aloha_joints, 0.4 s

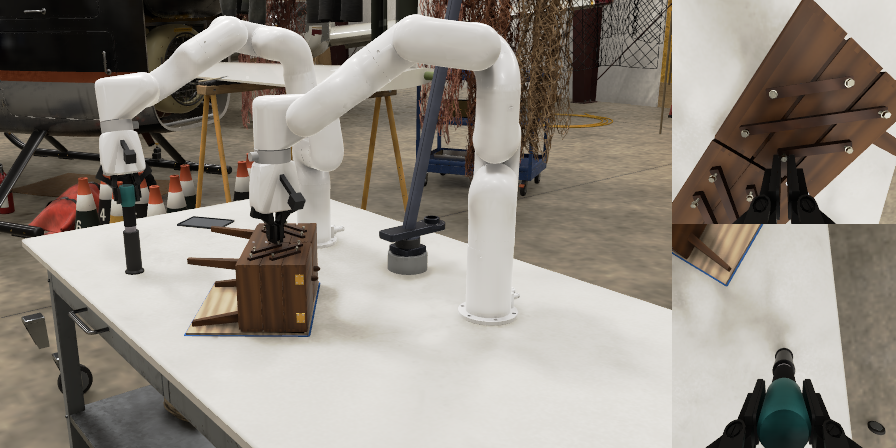R joints -9 9 -7 110 17 64 74, 556 -411 206, 3 24 -97, 99 -13 0, 37. L joints 50 -1 -10 125 0 55 -51, 404 38 184, 1 0 -100, 100 -3 1, 6. Camera 1191 1366 635, -56 -78 -27, -81 58 -2
[0.876, -0.013, -0.171, 2.189, -0.006, 0.963, -0.893, 0.07, -0.153, 0.161, -0.115, 1.919, 0.288, 1.117, 1.297, 0.41]

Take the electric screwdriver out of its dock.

[0.867, -0.039, -0.159, 2.226, -0.011, 0.958, -1.801, 0.00, -0.152, 0.161, -0.115, 1.919, 0.288, 1.117, 1.297, 0.30]
